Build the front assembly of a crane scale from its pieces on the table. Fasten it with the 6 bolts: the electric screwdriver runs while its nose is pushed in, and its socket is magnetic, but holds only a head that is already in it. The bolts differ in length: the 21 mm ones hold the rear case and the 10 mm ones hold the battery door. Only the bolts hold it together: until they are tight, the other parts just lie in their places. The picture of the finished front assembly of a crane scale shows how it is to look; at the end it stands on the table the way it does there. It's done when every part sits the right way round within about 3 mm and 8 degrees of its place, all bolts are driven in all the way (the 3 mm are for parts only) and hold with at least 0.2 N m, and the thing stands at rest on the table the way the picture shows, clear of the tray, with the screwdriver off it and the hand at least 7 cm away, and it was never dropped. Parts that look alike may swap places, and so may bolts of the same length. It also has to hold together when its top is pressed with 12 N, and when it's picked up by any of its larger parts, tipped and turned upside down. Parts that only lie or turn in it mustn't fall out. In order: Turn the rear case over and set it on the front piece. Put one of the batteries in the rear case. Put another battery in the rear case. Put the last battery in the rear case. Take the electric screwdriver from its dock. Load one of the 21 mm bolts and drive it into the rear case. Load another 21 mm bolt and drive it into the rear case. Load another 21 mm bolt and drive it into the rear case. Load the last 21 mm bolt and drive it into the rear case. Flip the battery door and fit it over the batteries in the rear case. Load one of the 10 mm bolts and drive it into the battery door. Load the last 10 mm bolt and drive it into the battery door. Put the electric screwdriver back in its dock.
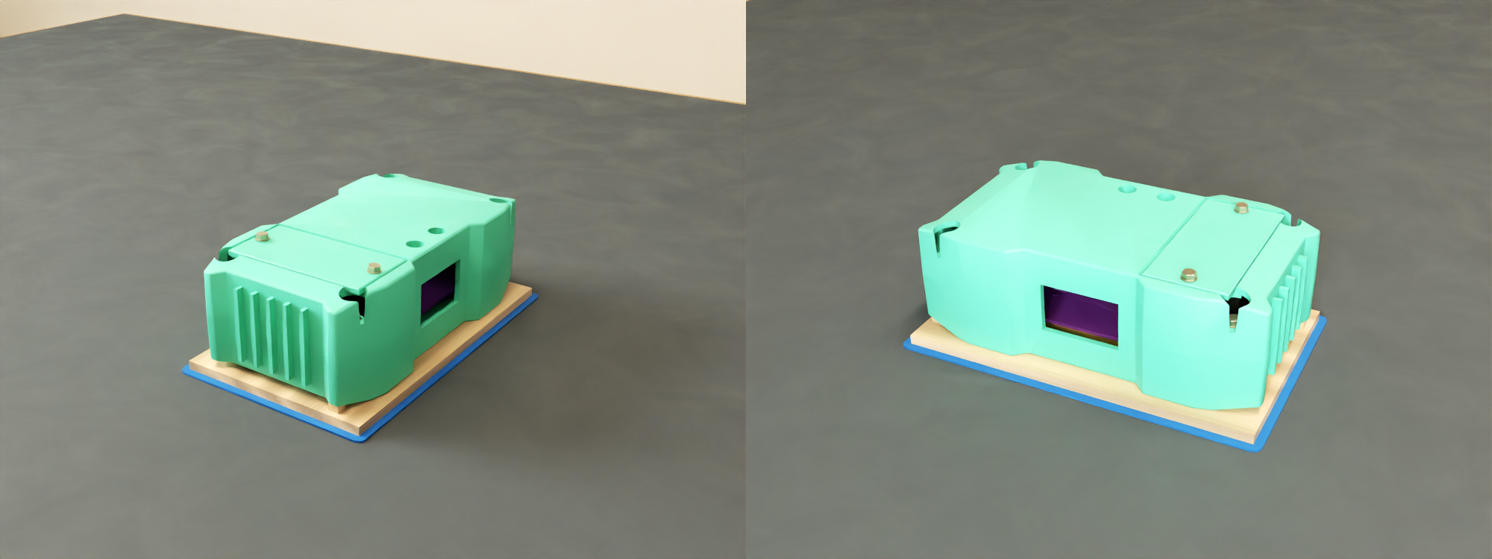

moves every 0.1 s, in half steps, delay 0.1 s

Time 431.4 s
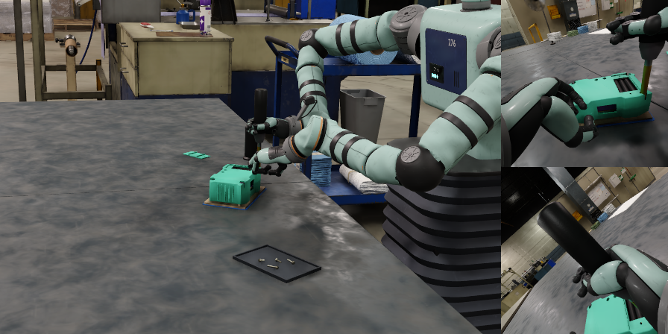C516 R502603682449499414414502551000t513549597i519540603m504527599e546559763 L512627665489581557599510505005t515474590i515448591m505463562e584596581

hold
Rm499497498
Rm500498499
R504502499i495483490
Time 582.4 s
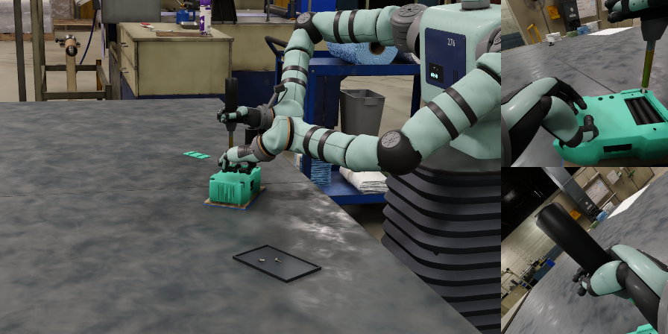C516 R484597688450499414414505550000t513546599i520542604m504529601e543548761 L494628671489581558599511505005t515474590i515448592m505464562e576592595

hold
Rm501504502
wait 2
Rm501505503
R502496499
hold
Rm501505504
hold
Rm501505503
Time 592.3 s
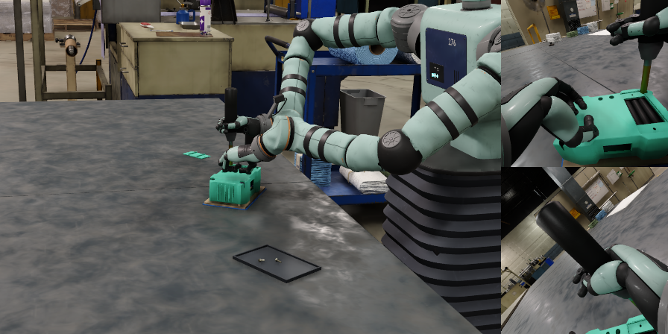C516 R484604688450500414414505550000t513549597i519539603m503527599e542552759 L494628671489581558599511505005t515473590i515448592m505464562e576592596

hold
R502502499
Rt503515490
hold
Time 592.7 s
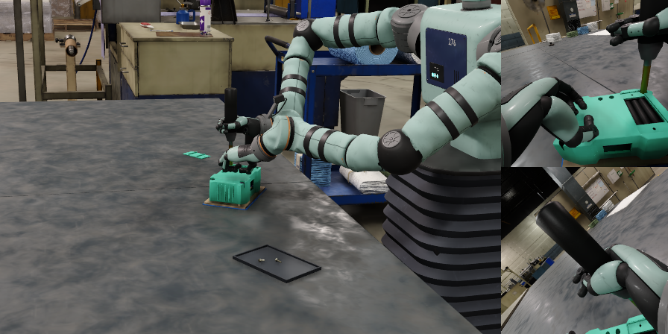C516 R484604688450500414414505550000t513549597i519539603m503527599e542552759 L494627671489581558599511505005t515474590i515448592m505464562e576592596

hold
hold
hold
hold
hold
hold
hold
R502502499
hold
hold
R504502499
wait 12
Rt502515490i496486492
hold
hold
Ri496486492
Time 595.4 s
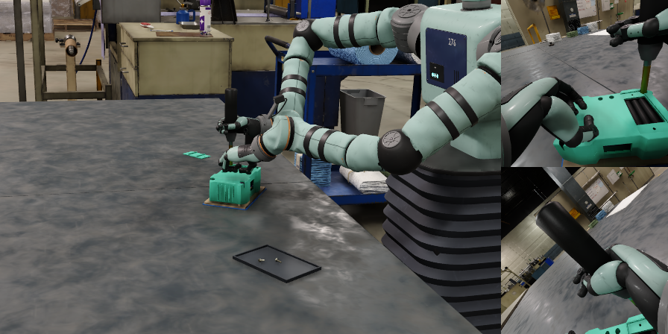C516 R484604688450500414414505550000t512549597i518539603m503527599e542552759 L494627671489581558599511505005t515473590i515448592m505464562e576592596

R502498499m499497498
R502494499
R503484501i496487493
R504474501
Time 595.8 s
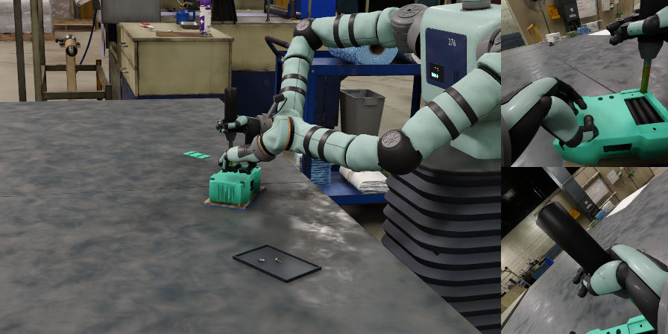C516 R484603688450500414414505550000t513549597i519538602m503527599e542552759 L494628671489581558599511505005t515473590i515448592m505464562e576592596

R504464499m499496497
R504462499
R503468497
R503482497
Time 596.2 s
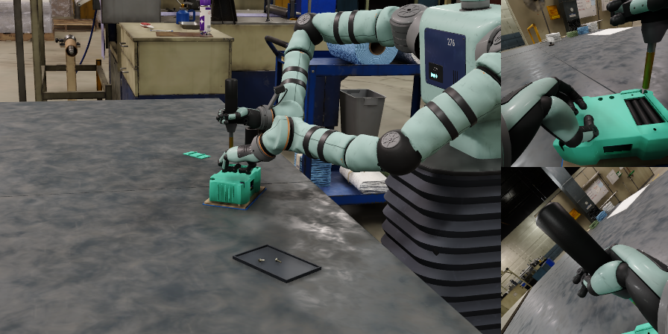C516 R484597688449499414414506550000t513549597i519539603m503527599e543548762 L494628671489581558599511505005t515474590i515448592m505464562e576592595

hold
hold
hold
hold
hold
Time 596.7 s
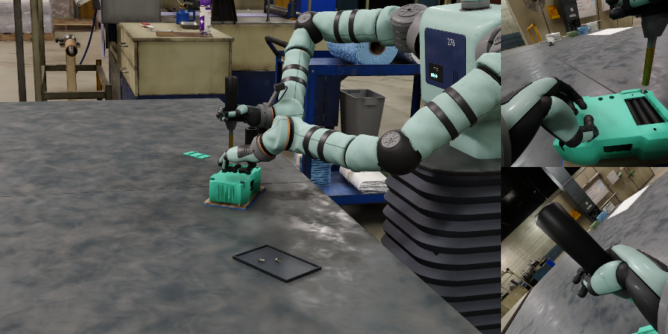C516 R484596688450499414414505550000t513549597i519539603m503527599e543547762 L494628671489581558599511505005t515474590i515448592m505464562e576592595

hold
hold
hold
Rt502515491
hold
hold
Rm499497498
Rt502515490
hold
hold
hold
hold
hold
hold
hold
hold
hold
Rt502514491
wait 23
R504494499m499496497 L504494499
R511486501 L504486499
R519478506 L504474499
R532468513501500502500e512478517 L504462499
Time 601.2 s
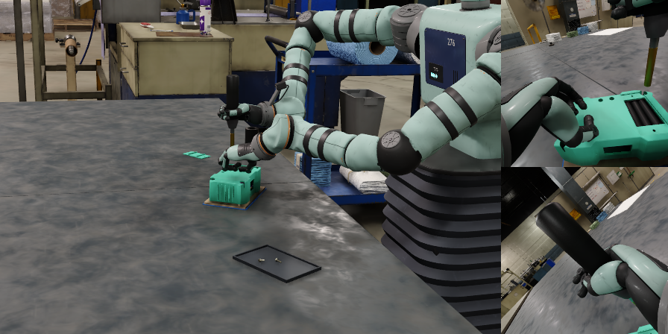C516 R485595688450499414414506550000t513549597i519539603m503527599e544547763 L494626671489581558599510505005t515474590i515448592m505464562e576592595

R544464517 L503454497e488482489
R551472521501500502500 L503458497
R554482524 L502468499
R544490519499500503500
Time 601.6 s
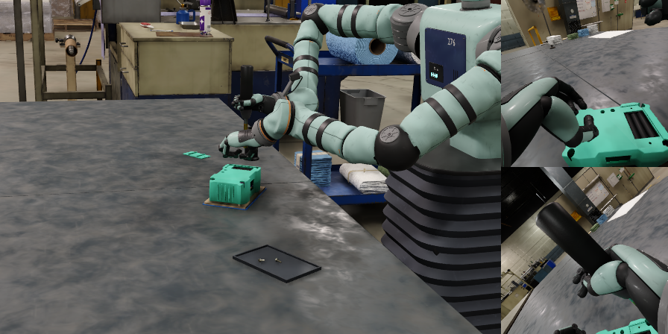C516 R495589693449499414414504551000t513549597i519538603m503527599e548542768 L494618670488581558599511505005t515474590i515448592m505464562e575589593

R528492510
R514494504 L504496499
hold
hold
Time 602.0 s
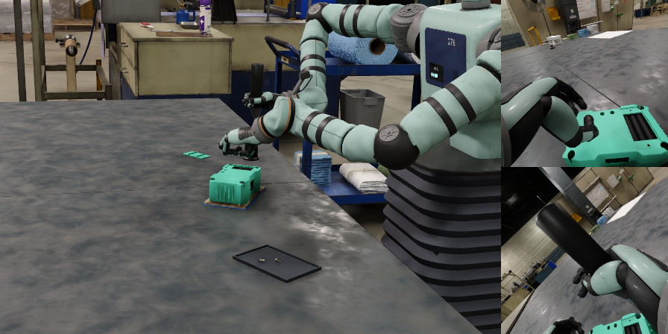C516 R500589695449497414414504551000t513549597i519538603m503527599e552542772 L494617671489581558599511505005t515474590i515448592m505464562e574589593

R503496497t501514492
Rm499497498 L502496499
Rt501514491
hold
hold
hold
hold
hold
hold
hold
Rt501514492
hold
hold
Rt501514491
hold
hold
hold
hold
hold
hold
hold
hold
hold
hold
hold
hold
hold
hold
hold
hold
hold
hold
hold
hold
Rt501513492
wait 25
Rt500513492
hold
hold
hold
hold
hold
hold
hold
hold
hold
L503490497
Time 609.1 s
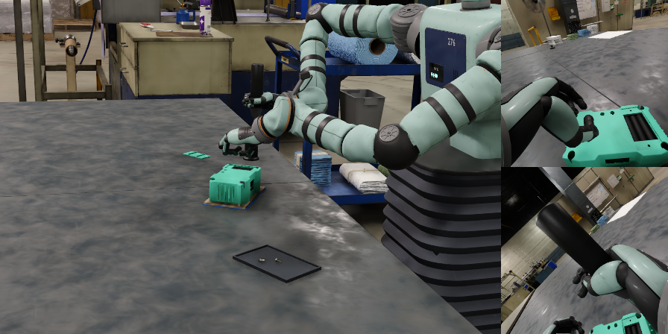C516 R500589695449497414414504551000t512549597i519538602m503527599e551542772 L494617671489581558599511505005t515474590i515448592m505464562e574589593

L503480497
L504474499
L502474499
L502480499
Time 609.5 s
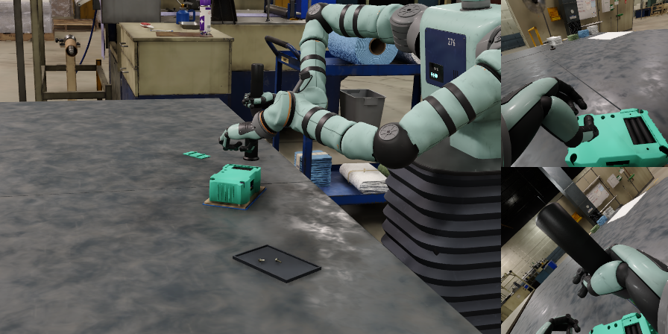C516 R500589695449497414414504551000t512549597i519538602m503527599e551542772 L494613670489581558599511505005t515474590i515448592m505464562e574588593

hold
hold
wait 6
B500497500
B500491500
